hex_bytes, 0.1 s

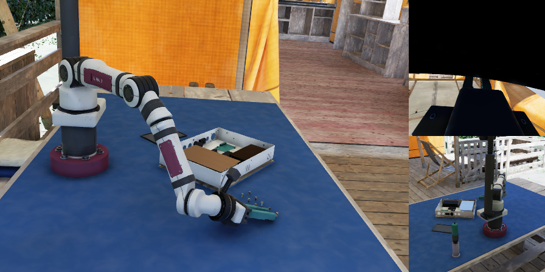R 201 542 912, 81 35 48, -52 4 85, 15. Camera 557, 3 35 94, 100 -8 0

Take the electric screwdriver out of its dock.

7FC7FE7D0800800800DD1
